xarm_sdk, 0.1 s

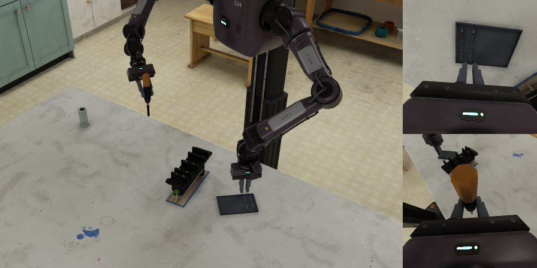R 408 -208 240, 20 74 -65, 97 -26 0, 28. L 326 330 42, 0 0 -100, 86 -51 0, 12. Base. Camera 1302 1258 1332, -50 -62 -61, -78 62 1
right.set_servo_cartesian([408.0, -207.7, 239.5, 179.8, -49.8, 75.1])
right.set_gripper_position(214)
left.set_servo_cartesian([326.5, 330.3, 41.6, 180.0, -0.2, 59.4])
left.set_gripper_position(93)
base.move(0.0, 0.0, 0.0)

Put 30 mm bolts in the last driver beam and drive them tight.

right.set_servo_cartesian([406.6, -219.6, 239.6, 180.0, -49.8, 75.0])
right.set_gripper_position(3)
left.set_servo_cartesian([326.5, 330.5, 41.4, 179.9, -0.1, 59.4])
